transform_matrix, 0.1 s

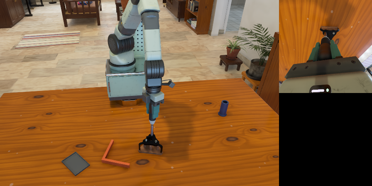R 422 88 197, 0 -1 -100, 88 47 -1, 33. Camera 1198 -45 817, -83 8 -55, 10 99 -1
matrix: -0.466 0.885 -0.002 0.422 0.885 0.466 -0.009 0.088 -0.007 -0.006 -1.000 0.197; gripper: 0.033

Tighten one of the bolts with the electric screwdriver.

matrix: -0.466 0.885 -0.001 0.422 0.885 0.466 -0.010 0.089 -0.008 -0.006 -1.000 0.191; gripper: 0.000
